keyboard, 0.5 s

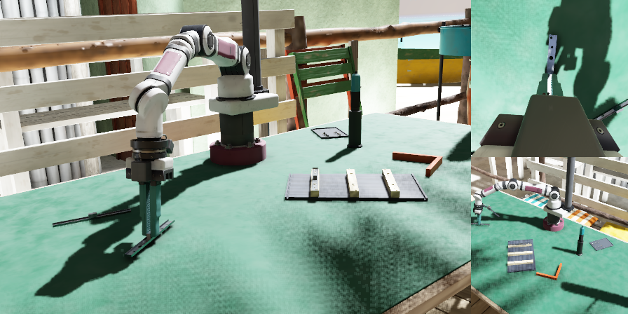R -180 371 870, -6 99 -15, -94 0 35, 7. Camera 396, -1 26 96, 100 5 0

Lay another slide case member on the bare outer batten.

> d68 r44 s3 i1 q20 j1 x7
